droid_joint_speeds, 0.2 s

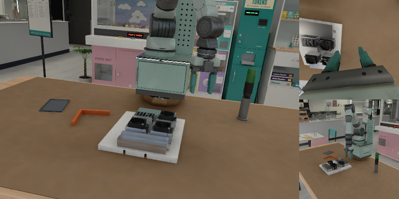R joints -18 31 19 125 -22 27 37, 322 184 177, 1 0 -100, -30 95 -1, 56. Camera 1210 152 428, -93 -17 -33, -20 98 7

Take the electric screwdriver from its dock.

[-0.26, -0.13, 0.31, -0.15, 0.07, 0.34, -0.12, 0.40]
